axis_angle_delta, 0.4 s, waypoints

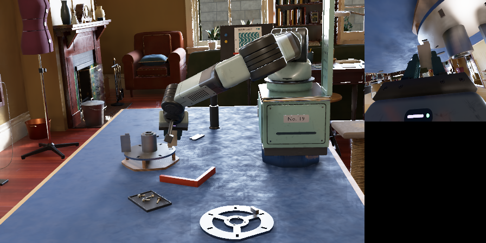R 399 17 96, 17 -69 -70, 98 16 8, 32. Camera 162 1527 528, 13 -96 -25, -99 -12 -5

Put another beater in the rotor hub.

position: -0.1 -0.1 -0.5; gripper: 0.0
